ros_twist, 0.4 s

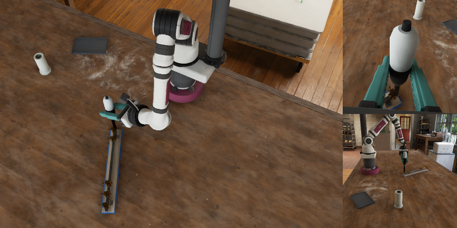R 309 -127 898, -3 -88 -47, -100 3 0, 30. Camera 763 382 1848, -48 -27 -84, -49 87 -1

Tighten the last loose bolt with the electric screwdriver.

twist: {linear: {x: 0.000, y: 0.000, z: -0.010}, angular: {x: 0.00, y: 0.00, z: 0.00}}
gripper: {position: 0.000}
